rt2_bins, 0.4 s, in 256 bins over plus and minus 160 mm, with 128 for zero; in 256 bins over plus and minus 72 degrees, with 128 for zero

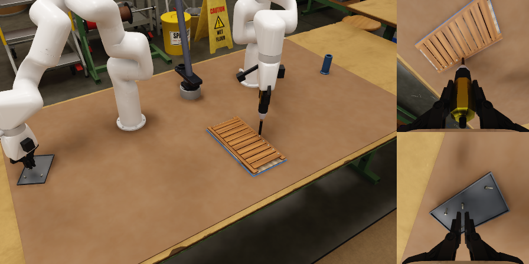R 153 -754 52, 0 0 -100, -50 87 0, 6. L 444 64 218, 0 1 -100, -87 50 0, 33. Camera 1214 -668 900, -67 39 -64, 51 86 -1

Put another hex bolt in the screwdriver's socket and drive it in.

0 128 128 126 128 128 128 232 128 128 128 128 128 128 255
